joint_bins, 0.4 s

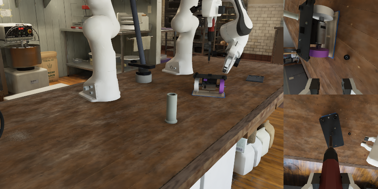R joints 26 -8 19 124 3 63 33, 418 3 348, 0 1 -100, -17 99 1, 27. L joints -3 9 14 151 85 48 -42, 436 181 110, 3 -78 -62, -40 56 -72, 32. Camera 974 -1153 396, -62 72 -30, 76 65 0

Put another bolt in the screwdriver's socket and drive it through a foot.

119 88 112 173 136 123 111 0 147 124 141 128 125 78 58 102
